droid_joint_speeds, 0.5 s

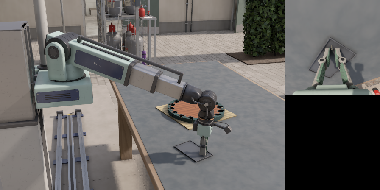R joints 30 74 92 92 0 -74 4, 587 -306 21, -1 0 -100, -56 -83 0, 13. Torso joints 695. Base. Camera 83 -1375 728, 21 91 -37, 97 -22 -1

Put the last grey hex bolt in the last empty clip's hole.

[0.01, 0.00, 0.001, 0.001, 0.01, 0.00, -0.02, 1.00, 0.000, 0.000, 0.000, 0.000]
